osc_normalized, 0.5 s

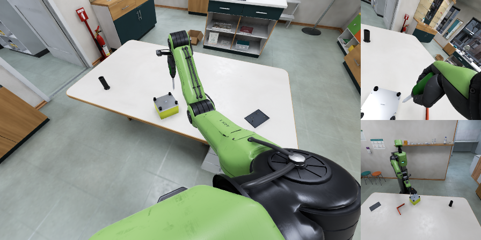R 705 -223 1069, 1 1 -100, 98 -19 1, 28, tips 16 24 124, 24 66 125, 6 67 126, -10 43 56. Base. Head -22 56. Camera 110 -28 1506, 52 -21 -83, -38 -93 0

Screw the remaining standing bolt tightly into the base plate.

[0.009, 0.025, 0.000, 0.003, 0.003, 0.014, 0.73, 0.000, 0.000, 0.000, 0.000, 0.000, 0.000, 0.000, 0.000, 0.000, 0.000, 0.000, 0.000, 0.002, 0.000, 0.007, 0.000, 0.000]
